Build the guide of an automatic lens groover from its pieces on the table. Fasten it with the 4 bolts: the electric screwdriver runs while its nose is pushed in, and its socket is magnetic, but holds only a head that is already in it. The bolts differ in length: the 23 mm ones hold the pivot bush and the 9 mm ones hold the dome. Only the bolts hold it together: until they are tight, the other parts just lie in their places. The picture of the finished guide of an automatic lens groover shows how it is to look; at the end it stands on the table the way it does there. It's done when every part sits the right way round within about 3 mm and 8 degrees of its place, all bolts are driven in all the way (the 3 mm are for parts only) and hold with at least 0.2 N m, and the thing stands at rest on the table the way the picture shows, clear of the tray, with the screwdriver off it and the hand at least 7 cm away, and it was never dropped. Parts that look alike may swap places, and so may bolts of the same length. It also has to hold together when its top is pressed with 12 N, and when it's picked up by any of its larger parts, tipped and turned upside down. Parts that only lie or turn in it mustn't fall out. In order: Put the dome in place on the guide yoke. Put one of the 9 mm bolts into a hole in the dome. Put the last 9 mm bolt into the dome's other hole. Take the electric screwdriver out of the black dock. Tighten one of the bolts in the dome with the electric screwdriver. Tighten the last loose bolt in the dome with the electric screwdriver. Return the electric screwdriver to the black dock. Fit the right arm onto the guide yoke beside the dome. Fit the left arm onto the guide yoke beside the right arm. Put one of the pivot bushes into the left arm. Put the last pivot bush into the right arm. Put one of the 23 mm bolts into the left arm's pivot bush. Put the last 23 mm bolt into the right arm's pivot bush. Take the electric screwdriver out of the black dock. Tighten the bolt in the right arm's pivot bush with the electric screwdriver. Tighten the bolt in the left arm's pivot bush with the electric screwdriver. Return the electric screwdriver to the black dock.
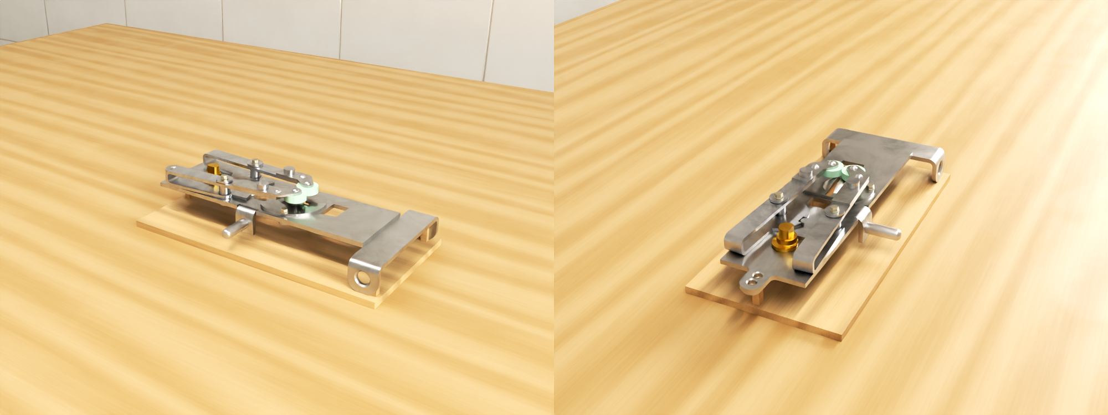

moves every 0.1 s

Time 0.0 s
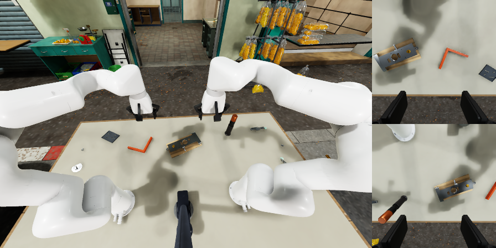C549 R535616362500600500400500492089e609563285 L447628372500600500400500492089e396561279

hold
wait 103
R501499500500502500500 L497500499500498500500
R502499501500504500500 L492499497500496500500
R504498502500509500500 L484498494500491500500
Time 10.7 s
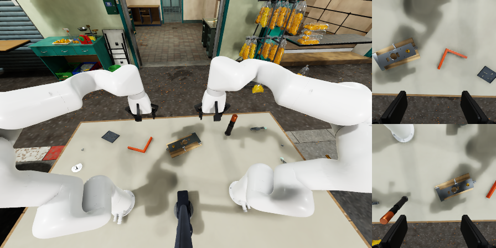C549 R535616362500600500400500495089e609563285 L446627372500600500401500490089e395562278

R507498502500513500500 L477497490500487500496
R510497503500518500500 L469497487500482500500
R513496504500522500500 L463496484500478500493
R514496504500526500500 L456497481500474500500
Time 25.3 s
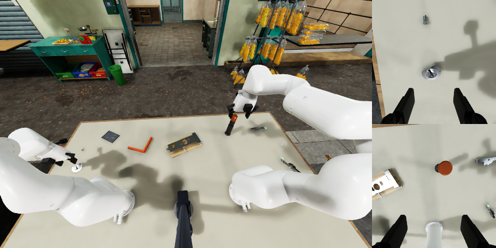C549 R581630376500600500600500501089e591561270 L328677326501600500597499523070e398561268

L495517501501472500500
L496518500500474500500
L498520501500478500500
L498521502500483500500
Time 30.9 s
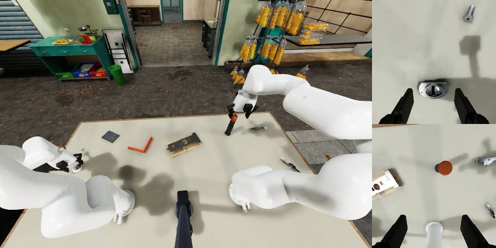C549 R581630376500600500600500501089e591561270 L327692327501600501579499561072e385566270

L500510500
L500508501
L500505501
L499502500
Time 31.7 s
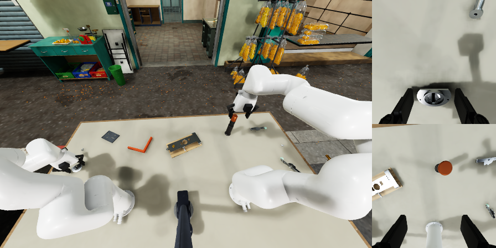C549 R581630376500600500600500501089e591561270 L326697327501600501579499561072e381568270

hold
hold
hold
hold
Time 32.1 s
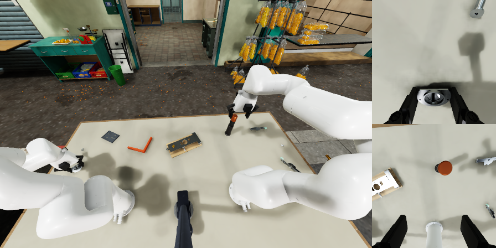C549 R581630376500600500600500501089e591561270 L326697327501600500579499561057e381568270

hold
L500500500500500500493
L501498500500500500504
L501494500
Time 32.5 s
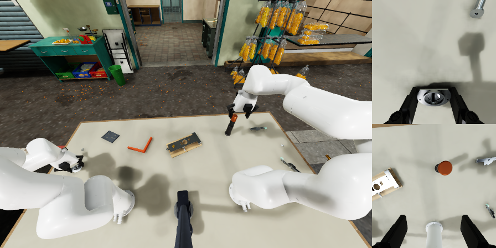C549 R581630376500600500600500501089e591561270 L326696327501600500579499561057e381568270

L501491500
L500490499
L500493499
hold
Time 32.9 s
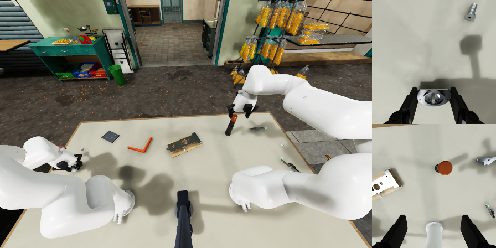C549 R581630376500600500600500501089e591561270 L327693327501600500579499561057e385566271

L500499500
hold
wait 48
R498499500500500501500 L500498500
R493499501500500504500 L501494501500501500500
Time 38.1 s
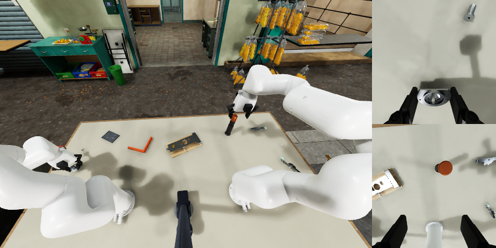C549 R581630376500600500600500501089e591561270 L327693327501600500579499561057e385566271

R485498503499500508496 L503489502501502499500
R475498505498501512500 L509483504501504497500
R463498507497502518490 L515476505501506494500
R454499509496503523500 L524468510501510491500e530488509
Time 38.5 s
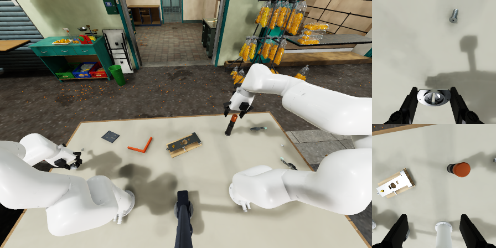C549 R571629378483599498599517500083e592561274 L330686328504600501582496557057e391563271

R447501510495503527489 L532466512502513489500
R444503510495503529500 L540467516503516487500e519495492
R442505510495503530491 L546470516504516485500
R444508510495503530500 L548469516505516485500
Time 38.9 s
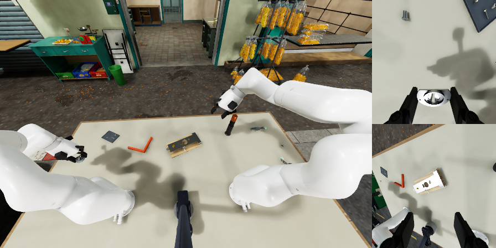C549 R548630382447585492585552494067e591559282 L345673334521598503590480539057e400561268

R447513510495503530495 L551472517505517485500
R447518509494502530500 L551475517506517485500
R448522508494502529500 L552479518507516485500
R451526508494502529500 L553481519508515485500e485510483
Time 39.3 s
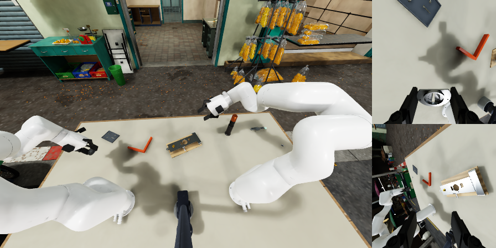C549 R526636386418556487558580486062e586558296 L366663341540592504590460515057e397564258

R457529506494503527500 L554483519509515486500
R463528504495503523500 L553485519510515486500
R468525503496502518503 L555486519511515486500
R475518501497501513500 L553488518511514486500
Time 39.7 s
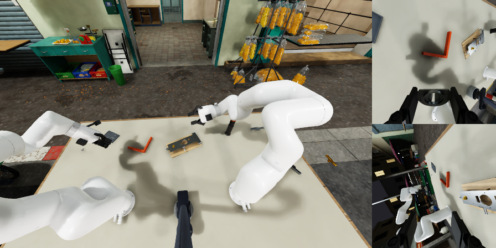C549 R510647388405527486530593478062e575562314 L388656349557582505582443490057e390568253

R482512501499501508500 L554488518512513486500
R488507500499501504496 L554489519512512486500e475513501
R493502500500500501500 L552490519513511486500
L554492519514511486500
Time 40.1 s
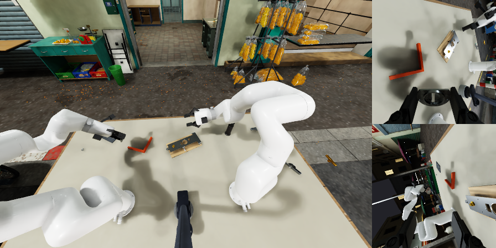C549 R504650388403520486523594477060e571564320 L410652357573568506565433465057e381572254

L554494519514510487500
L553495520515509487500
L552497519515508487500
L551497519516507487500
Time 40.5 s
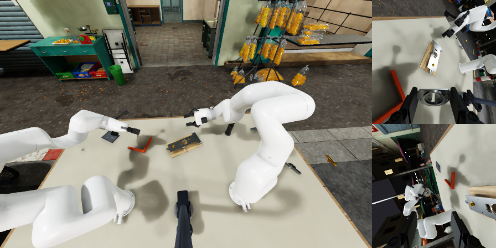C549 R504650388403520486523595477061e571564319 L432650365585552506546432443057e370578263

R500500500 L553497518516507487500
L555496520517506487500
L553496521517505488500e470536545
L553498522517505487500
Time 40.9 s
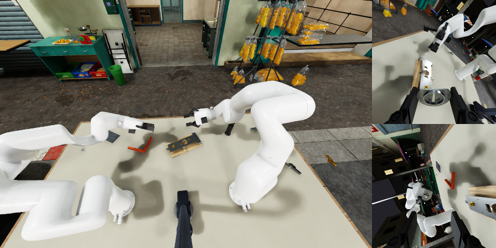C549 R504650388403520486523595477061e571564319 L451648372593537507529439426057e357589279

L551500523517503487500
R500500500 L553502521517503487500
L554503519518502488500
L551504518517501488500
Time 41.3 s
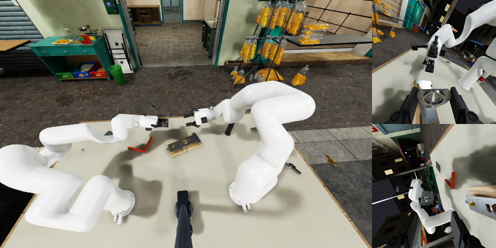C549 R504650388403520486523594477061e571564319 L476648382599515507512458410057e351610303

L546504516514500490500
L540505513511499492500
L531504510509499494500
L520503506505499496500
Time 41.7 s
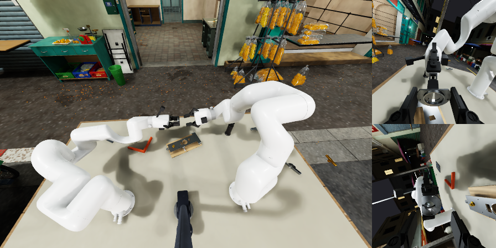C549 R504650388403520486523594477061e571564319 L492650387600502507508473404057e356629319

L511502504
L505501501
hold
hold
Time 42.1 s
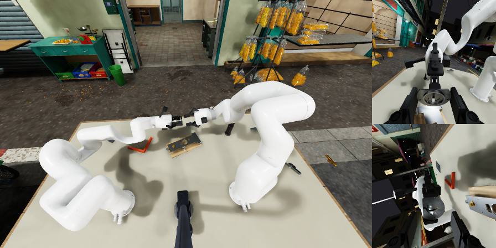C549 R504650388403520486523595477061e571564319 L495650388600500508508474404057e357632321

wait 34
R499500500
R497500500
R494501500
R491502500
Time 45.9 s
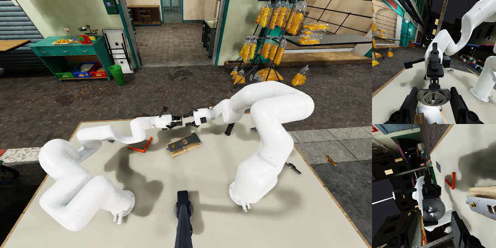C549 R503651388403520486523595477061e571564319 L495650388600500508508474404057e357632321

R489503501499500500500
R489503500
R490503499
R494502499
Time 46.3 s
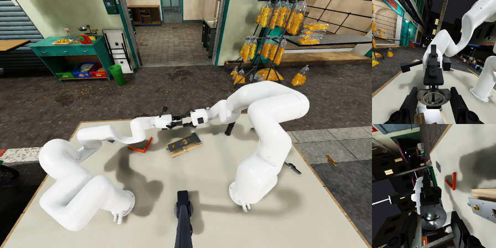C549 R498652388403520486523594476061e569565321 L495650388600500508508474404057e357632321

R497500500
R499500500
hold
hold
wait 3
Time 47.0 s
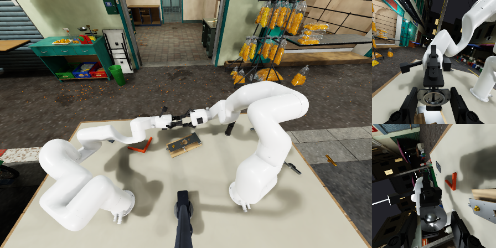C549 R498652388403520486523594476061e569565320 L495650388600500508508474404057e357632321

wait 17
R500500500500500500478
hold
hold
hold
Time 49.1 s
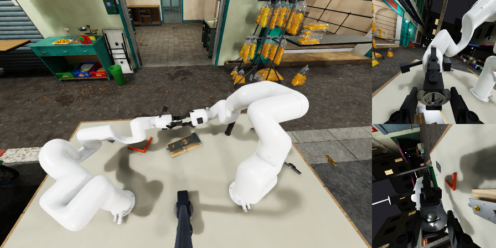C549 R498652388403520486523594476047e569565320 L495650388600500508508474404057e357632321

hold
hold
L500500500501500500515
R500500500500500500490 L500500500501500500512
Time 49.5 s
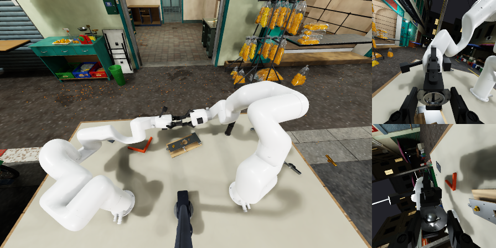C549 R498652388403520486523594477046e569565320 L495650388600500508508474404057e357632321

hold
hold
hold
L500500500
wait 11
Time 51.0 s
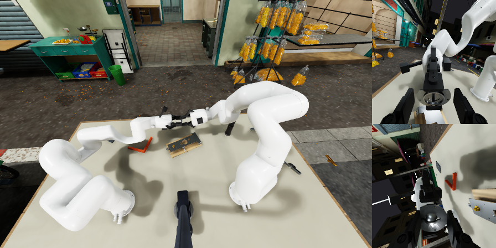C549 R498652388403520486523594476046e569565320 L495650388600500508508475404069e357632321

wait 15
R501499499 L498500500
R504499499 L494500500
R507499499502500498500 L487500499
R509500497504499494500 L479500498500500501500
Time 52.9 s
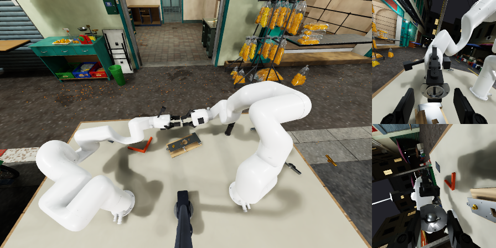C549 R500652387403522486525594478046e570565320 L491650387600500508508475404069e356631319

R507500493506498489500 L472499497499500504500
R506502489508498485500 L465497496499500509500
R504507486510497481500 L462495494499500514500
R501512483512495477500 L459495492498500521500
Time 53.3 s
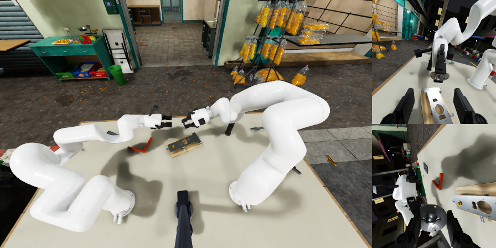C549 R502654382411545487546588490046e574561310 L477649386598515509513475404069e351617307

R499515483513494474500 L460497490498501525500
R499517485514493473500 L459496490498501528500e529418457
R500519488513492474500 L459500490497501529500
R499521489511491474500 L457499490497501530500
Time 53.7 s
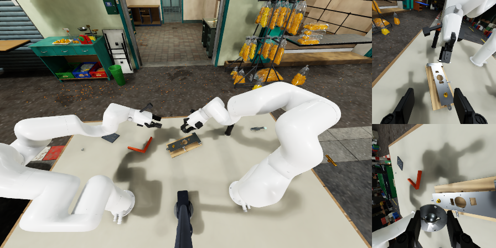C549 R502660377431572489571570509046e577559302 L462648382588547508521478405069e361586290

R499523490510491473500 L455502490497500530500
R499522492510490473500 L456502490497500530500
R500522494509489474500 L458503490496501529500
R501523495508489474500 L456503490496501530500
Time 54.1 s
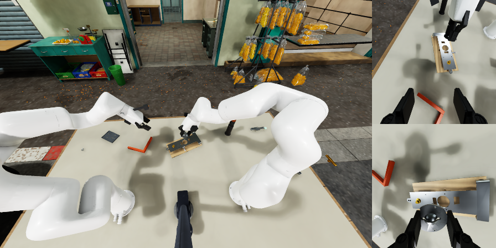C549 R503670374468595494590532530046e574559302 L441650377557582505531485406069e378569277

R502523496507490476500 L456504489497500530500
R500522497505491479500 L456503490498500530500
R501522499503493483500 L457503491497500529500e521491492
R501522499502495488500 L461503492497500526500
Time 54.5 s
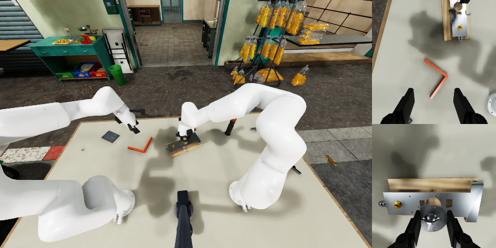C549 R503679373495600498590505542046e566561307 L424651372519598502536495407069e389564271

R502520500501497492500 L468502494498500522500
R501517499 L479502496499501515500
R500512500 L488501498499501510500
R500509499 L494500500
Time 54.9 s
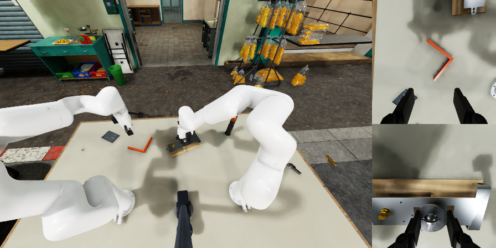C549 R503686373501600499590500544046e561564310 L416652371500600500536500407069e394562270

R500505500 L499499501
R500502500
hold
hold
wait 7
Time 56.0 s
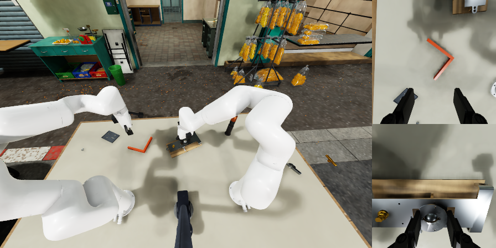C549 R504687373500600499590500544046e561564311 L415652371500600500536500407069e394562270

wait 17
R500501500501500500500
R500502500
R500502500
R500502500
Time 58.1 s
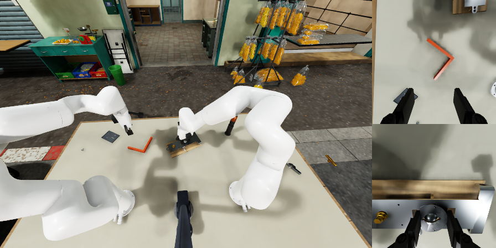C549 R503687373500600499590500544046e560564311 L415652371500600500536500407069e394562270

hold
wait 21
R500500500500500500515
R500500500500500500506
hold
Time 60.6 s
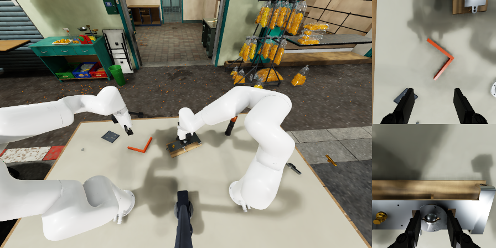C549 R503688373500600499590500544046e560564311 L415652371500600500536500407069e394562270

hold
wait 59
L500500500500500500503
R500497500 L498500505500498500503
R500492500 L495499511500496500492
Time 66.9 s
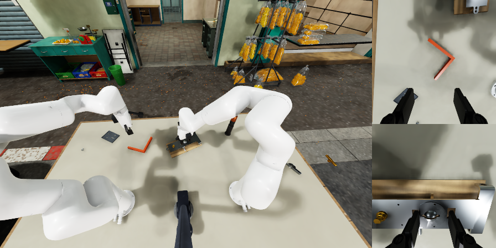C549 R504687372500600499590500544052e560564311 L415652371500600500537500407070e395562271

R501483501 L489498521500493500500
R503474501 L483498528500490500477
R508464502 L475500534501487500500
R512458500 L467502535501485500481
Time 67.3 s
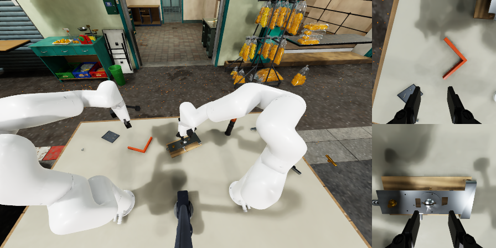C549 R506675373500600500590500544052e566561307 L407652384500600500551500414047e403559280

R517452501 L458506531500483500500
R521450500 L452509525500483500481
R527452502 L451514514501483500500
R532453502 L449519507501483501485
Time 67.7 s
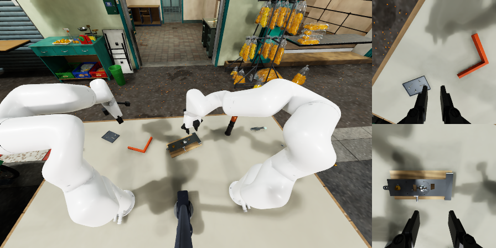C549 R514658373500600500590500544052e579558297 L390655393500600499568500427023e421560296

R537458502e531499480 L451525499501483500500e519511532
R541461503 L453531494501483500495
R543467502 L457535487501483500500
R545471502 L463537483500484500500
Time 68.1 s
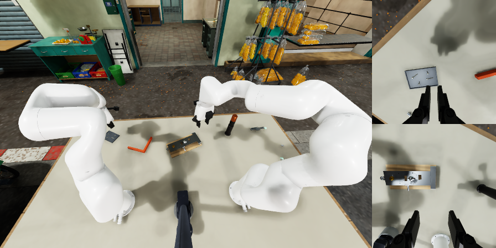C549 R532640374500600500590500544052e591558289 L369669390500600500585500448013e426565309

R549475503 L473535481500486500500
R552477503 L478532480501487501500
R552482503 L487524484501490501500
R554486502 L492517489500493500500
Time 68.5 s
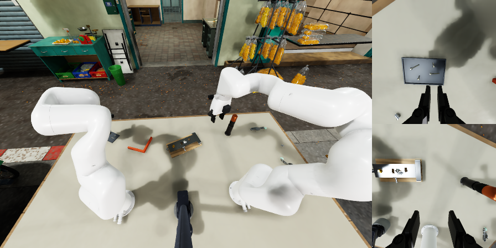C549 R553631375500600500590500544052e599561280 L361681383500600500593500463013e426569316

R555492501500500499500e517507484 L496508495
R555496501
R548499501
R539500501
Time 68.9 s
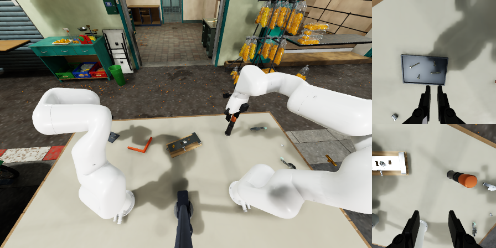C549 R574630376500600500590500544052e605563274 L360682382500600500593500464013e425569317

R529501501
R519502501500500500500
R509501500
hold
